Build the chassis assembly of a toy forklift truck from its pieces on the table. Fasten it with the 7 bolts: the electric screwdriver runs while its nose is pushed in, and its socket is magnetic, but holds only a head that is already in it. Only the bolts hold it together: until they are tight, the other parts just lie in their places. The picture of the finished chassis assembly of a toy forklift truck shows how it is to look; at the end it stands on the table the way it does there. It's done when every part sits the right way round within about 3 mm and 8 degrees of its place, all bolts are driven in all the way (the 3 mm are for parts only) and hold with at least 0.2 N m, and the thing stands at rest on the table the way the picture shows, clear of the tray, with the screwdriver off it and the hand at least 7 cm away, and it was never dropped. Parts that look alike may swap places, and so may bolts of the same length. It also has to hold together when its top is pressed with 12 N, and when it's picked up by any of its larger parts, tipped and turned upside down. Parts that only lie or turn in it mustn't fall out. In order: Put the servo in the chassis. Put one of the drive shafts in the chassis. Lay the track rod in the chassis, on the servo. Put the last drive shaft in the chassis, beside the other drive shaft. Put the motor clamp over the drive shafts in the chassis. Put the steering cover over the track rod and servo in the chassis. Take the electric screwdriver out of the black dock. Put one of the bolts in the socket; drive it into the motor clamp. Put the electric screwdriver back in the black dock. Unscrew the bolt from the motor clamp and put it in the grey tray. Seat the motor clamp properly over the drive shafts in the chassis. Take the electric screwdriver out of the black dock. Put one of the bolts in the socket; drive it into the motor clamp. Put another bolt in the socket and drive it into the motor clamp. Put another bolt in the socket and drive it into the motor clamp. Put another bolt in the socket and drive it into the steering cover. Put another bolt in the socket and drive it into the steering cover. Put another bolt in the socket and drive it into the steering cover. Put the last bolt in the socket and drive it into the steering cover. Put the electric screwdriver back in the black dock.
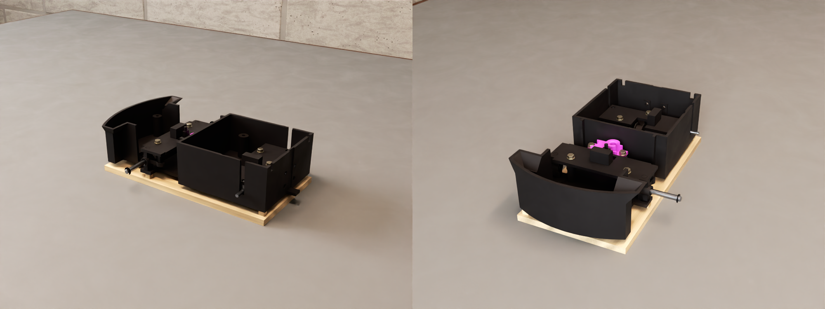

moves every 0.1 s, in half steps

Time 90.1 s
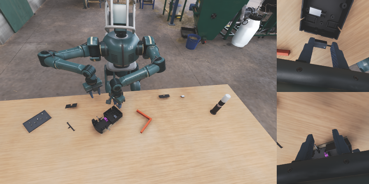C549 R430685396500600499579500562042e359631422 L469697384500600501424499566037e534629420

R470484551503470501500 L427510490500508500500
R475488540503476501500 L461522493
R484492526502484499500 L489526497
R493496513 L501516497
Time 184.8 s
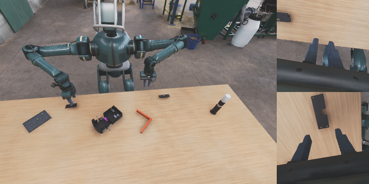C549 R387698392501600500492500600054e328631436 L520681422500600500400500493021e577615470

R483500502500504500500
hold
R500500500
hold
hold
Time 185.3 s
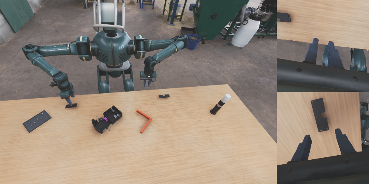C549 R386698392501600500493500600054e327632438 L521681422500600500400500493021e577615470

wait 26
R500504500500500500503
R500516500
R502532499500500500495
R502548499
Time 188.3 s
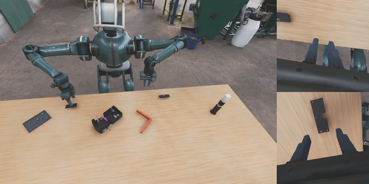C549 R386701392500600500492500600054e327633438 L521681422500600500400500493021e577615470

R502556499500500500495
R503552501500500500495
R503544501500500500494
R503532501
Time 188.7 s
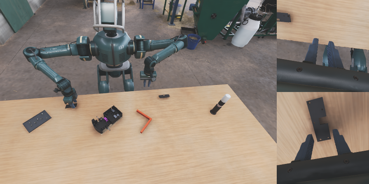C549 R387712392500600500493500600043e329635435 L521681422500600500400500493021e577615470

R501522502
hold
hold
hold
hold
